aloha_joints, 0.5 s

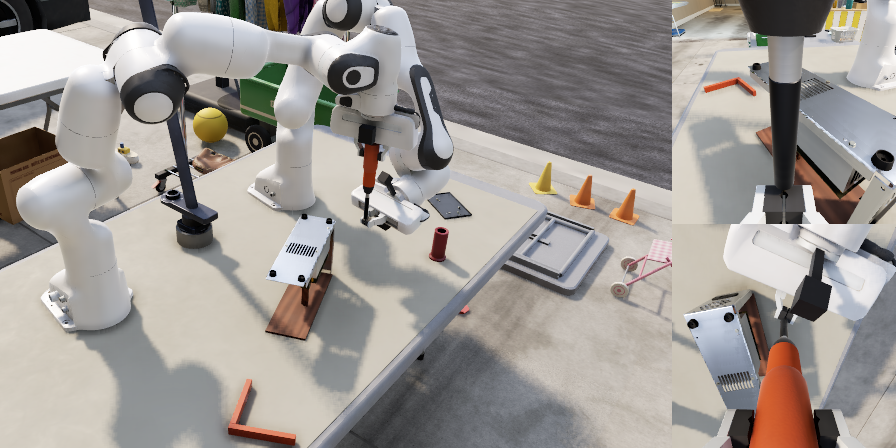R joints 5 23 54 91 -19 75 -41, 473 130 381, 0 1 -100, 98 21 1, 35. L joints -34 19 38 138 73 73 -151, 476 141 194, -17 -97 -19, -99 17 0, 2. Camera 1164 -1007 1012, -48 70 -53, 80 59 6
[-0.585, 0.340, 0.666, 2.411, 1.274, 1.274, -2.635, 0.02, 0.081, 0.398, 0.948, 1.592, -0.326, 1.315, -0.712, 0.43]

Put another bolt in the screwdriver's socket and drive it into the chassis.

[-0.584, 0.343, 0.666, 2.410, 1.273, 1.273, -2.637, 0.21, 0.077, 0.398, 0.950, 1.591, -0.318, 1.314, -0.715, 0.00]
